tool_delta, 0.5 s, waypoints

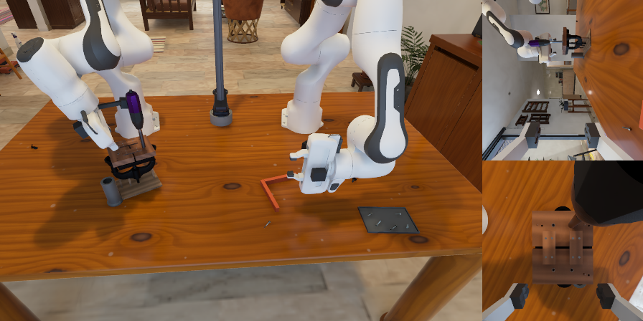R -373 464 676, 28 94 18, 51 1 -86, 80. L 154 518 619, -100 0 -7, 0 100 0, 52. Camera 669, 1 63 78, 100 -1 0

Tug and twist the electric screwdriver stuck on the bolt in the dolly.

R506499522500500500500 L500500500500500500500
